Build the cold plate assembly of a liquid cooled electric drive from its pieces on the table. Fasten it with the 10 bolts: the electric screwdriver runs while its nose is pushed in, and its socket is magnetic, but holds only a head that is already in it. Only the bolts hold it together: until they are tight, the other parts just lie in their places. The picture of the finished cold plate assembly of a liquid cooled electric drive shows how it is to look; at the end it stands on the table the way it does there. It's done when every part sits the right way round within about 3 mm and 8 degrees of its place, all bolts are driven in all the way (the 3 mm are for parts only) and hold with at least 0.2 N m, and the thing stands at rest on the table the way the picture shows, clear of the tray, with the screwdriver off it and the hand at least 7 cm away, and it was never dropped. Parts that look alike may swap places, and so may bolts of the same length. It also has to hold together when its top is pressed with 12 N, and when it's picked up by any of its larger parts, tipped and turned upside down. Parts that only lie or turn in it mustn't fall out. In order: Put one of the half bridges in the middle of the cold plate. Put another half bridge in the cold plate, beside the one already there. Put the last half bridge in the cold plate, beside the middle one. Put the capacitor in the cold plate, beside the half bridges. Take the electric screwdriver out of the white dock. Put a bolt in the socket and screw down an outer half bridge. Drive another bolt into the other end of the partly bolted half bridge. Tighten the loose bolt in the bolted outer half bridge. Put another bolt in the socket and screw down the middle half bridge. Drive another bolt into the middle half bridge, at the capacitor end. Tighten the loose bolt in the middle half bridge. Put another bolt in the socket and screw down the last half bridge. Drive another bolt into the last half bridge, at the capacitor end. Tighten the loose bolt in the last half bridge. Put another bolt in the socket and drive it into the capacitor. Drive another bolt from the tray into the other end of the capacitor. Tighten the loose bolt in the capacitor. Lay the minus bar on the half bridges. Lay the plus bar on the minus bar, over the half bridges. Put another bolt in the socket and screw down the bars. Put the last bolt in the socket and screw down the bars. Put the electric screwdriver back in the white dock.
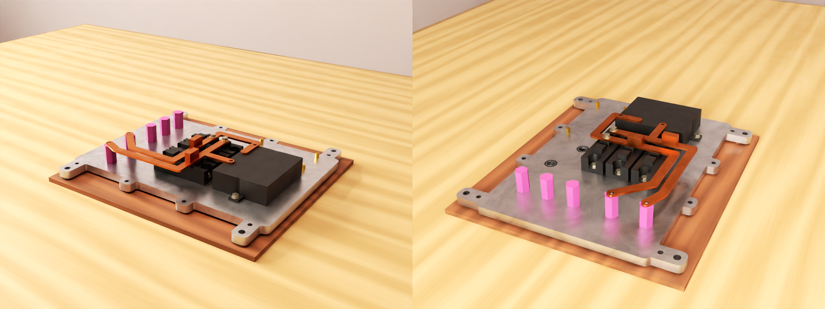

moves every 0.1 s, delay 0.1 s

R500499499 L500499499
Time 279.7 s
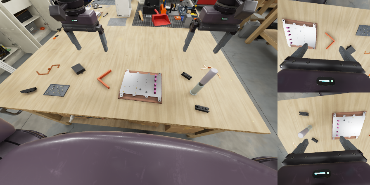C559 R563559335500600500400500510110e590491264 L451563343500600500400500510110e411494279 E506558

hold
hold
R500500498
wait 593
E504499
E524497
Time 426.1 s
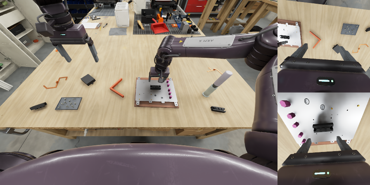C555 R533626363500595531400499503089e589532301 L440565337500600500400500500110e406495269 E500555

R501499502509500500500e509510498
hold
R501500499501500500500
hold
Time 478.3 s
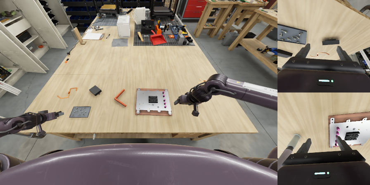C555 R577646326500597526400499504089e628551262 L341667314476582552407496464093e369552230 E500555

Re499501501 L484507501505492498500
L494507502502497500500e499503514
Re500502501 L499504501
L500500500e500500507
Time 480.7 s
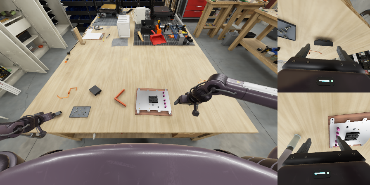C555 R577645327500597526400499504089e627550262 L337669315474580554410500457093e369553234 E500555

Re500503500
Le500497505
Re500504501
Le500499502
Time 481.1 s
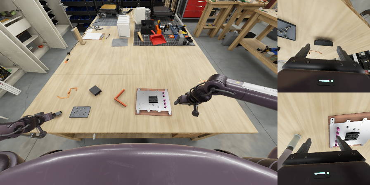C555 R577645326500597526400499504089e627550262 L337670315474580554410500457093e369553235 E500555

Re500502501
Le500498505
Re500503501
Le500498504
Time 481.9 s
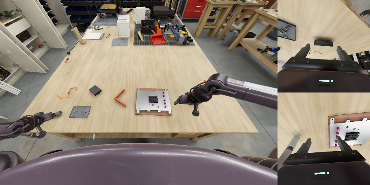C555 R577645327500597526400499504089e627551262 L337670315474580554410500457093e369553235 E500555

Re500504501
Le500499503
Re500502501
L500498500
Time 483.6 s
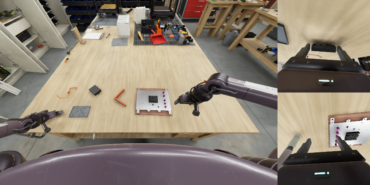C555 R577644326500597526400499504089e628550261 L333678322474580554410500457093e370559246 E500555

L501499499500500500460
hold
L501498499500500500460
L501498499500500500460
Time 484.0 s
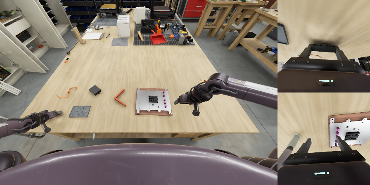C555 R577644326500597526400499504089e628550261 L334678322474580553410500457077e370559246 E500555

L500498500500500500490
L500499500500500500490
L501499499501500500490
hold
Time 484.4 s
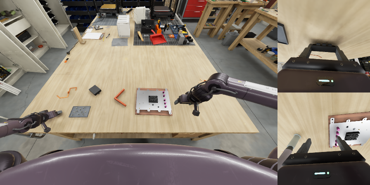C555 R577644326500597526400499504089e628550261 L333678322474580554410500457077e370559246 E500555

hold
hold
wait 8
L501497500
L501494500
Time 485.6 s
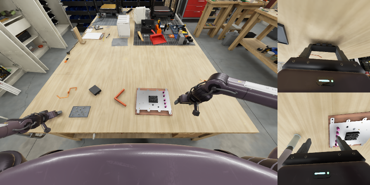C555 R577644326500597526400499504089e628550261 L333678322474580554410500457077e370559246 E500555

L502487499
L505481499499500500500
L512479500496501500500
L523481501494502500500
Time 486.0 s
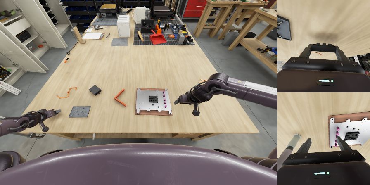C555 R577644326501597526400499504089e628550261 L336671322474582552410499457077e370555241 E500555

L537489503491504499500
L547496503488505499500
L552499503486505499500
L555500503485505499500
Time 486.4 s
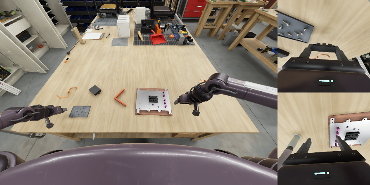C555 R577644326500597526400499504089e627550261 L355668324479590539407493464077e369554241 E500555

L559501503485506498500
L560501503485507497500
L557501503485507497500e509507541
L554501504485506497500
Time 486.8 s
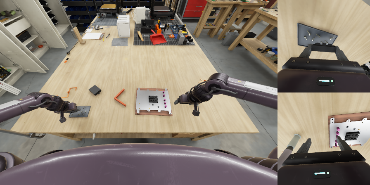C555 R577645326500597526400499504089e627550261 L380669325485597519404490476077e371558254 E500555

L555501505486506497500
L556502503486506496500
L557500503486506496500e524508547
L557498503486506495500
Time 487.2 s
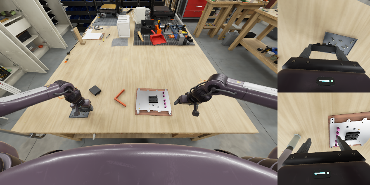C555 R577645326500597526400499504089e627550261 L405671327491600499401491487077e380562273 E500555

L558498503486507495500
L556501502487507495500
L547505502489505495500e535506536
L535508501491504496500e531501530
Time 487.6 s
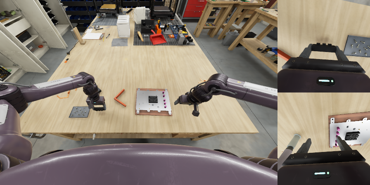C555 R577645326500597526400499504089e627550261 L429671328498598480400497498077e394566290 E500555

L520512501495502497500
L508514499498501498500
L502514498
L499512499
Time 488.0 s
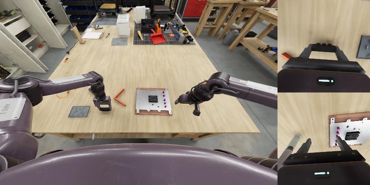C555 R577643326500597526400499504089e627550260 L434675328500597475400500500077e400567295 E500555

L499508500
L499504499
L500501499
hold
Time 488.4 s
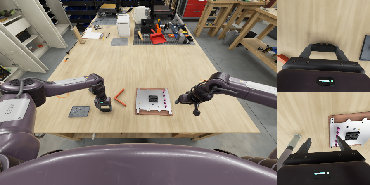C555 R577643326500597526400499504089e627550260 L434678328500597475400500500077e401568295 E500555

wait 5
L500499499500500500516
hold
hold
hold
L499500499
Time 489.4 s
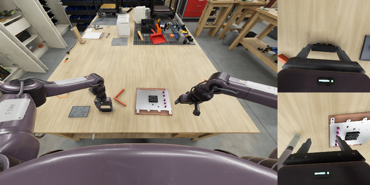C555 R577643326500597526400499504089e627550260 L434678328500597475400500500093e401568295 E500555

hold
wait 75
L500498499
L500496500
L499491502
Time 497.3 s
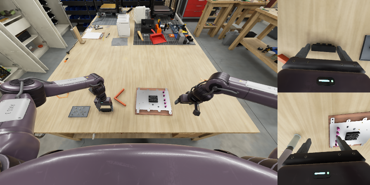C555 R577643326500597526400499504089e627550260 L434677328500597475400500500093e401568295 E500555

L499484503
L499480502504500500500
L500478500510500500500
L500484495519500500500
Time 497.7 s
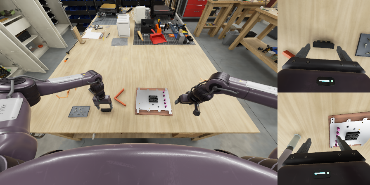C555 R577643326500597526400499504089e627550260 L434669330500598482400500500093e395564291 E500555

L500494489527500500500
L500499486531500500500
L501500486531500500500
L502501486529500499500
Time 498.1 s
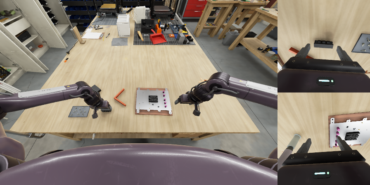C555 R577643326500597526400499504089e627550261 L435668325499597526400499501093e379562272 E500555

L501501488525500499500e482506458
L500500490520500500500
L500500491516500500500
L500500492516500500500e497508483
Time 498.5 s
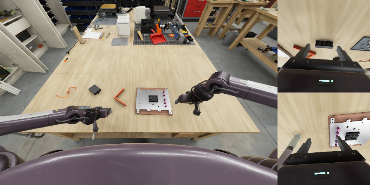C555 R577643326500597526400499504089e627550261 L435667321500584555400500500093e373564258 E500555

L499500492517500500500
L498501493517500500500e504520496
L498503495518501500500
L497504498516501501500e509528503
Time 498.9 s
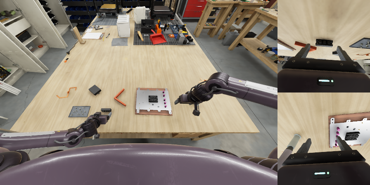C555 R577644326500597526400499504089e627550261 L435668318500568573400501500093e374572255 E500555

L499506503510500501500
L500506505
L501504504
L500502502501501500500
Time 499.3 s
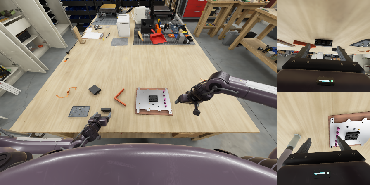C555 R577643326500597526400499504089e627550261 L434670320500561579400500500093e377577257 E500555

hold
hold
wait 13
L500500500
L500502502
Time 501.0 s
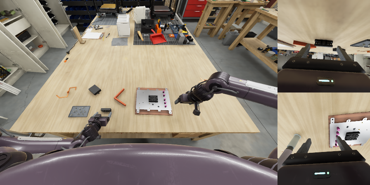C555 R577643326500597526400499504089e627550261 L434670320500561579400500500093e377577257 E500555

L501505506
L501508511
L500509513501499500500
L500510513
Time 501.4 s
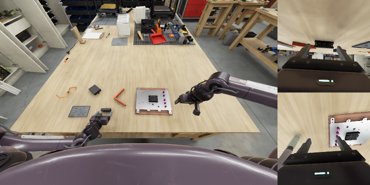C555 R577643326500597526400499504089e627550261 L434673324500560580400500500093e379580259 E500555

L500508510
L501504506
L500501502
L500501500
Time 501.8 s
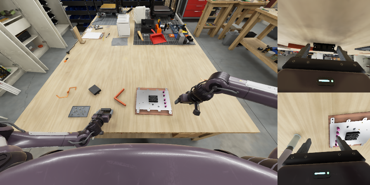C555 R577643326500597526400499504089e627550261 L435676328500560580400500500093e380581261 E500555

hold
L500500499
L500499499500500500460
L500499499500500500460
L500499499500500500460
hold
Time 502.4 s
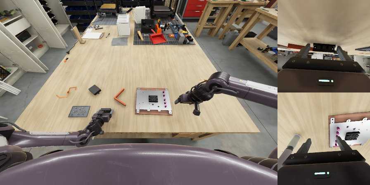C555 R577643326500597526400499504089e627550261 L435676329500560580400500500093e380582261 E500555

L500500499500500500460
L500500499500500500460
L500500499500500500490
L500500499500500500490
L500500499500500500490
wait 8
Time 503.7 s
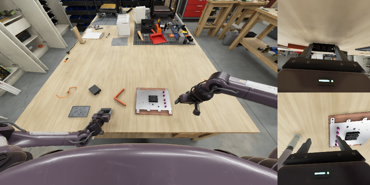C555 R577643326500597526400499504089e627550261 L435676329500560580400500499076e380582261 E500555

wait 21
L500498499
L499496499
L499491500
L500486500
L499479500
